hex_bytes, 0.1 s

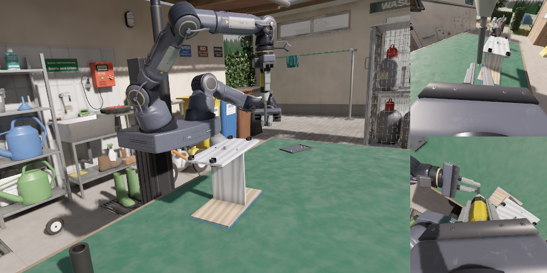R 231 65 1056, 0 100 0, 9 0 -100, 33. L 233 210 1066, -29 19 -94, -95 1 30, 15. Base. Camera 436, -2 23 97, 100 7 0

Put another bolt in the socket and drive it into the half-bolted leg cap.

8017FF7CD800800800FFF7EE7F87D5800800800DA0800800800
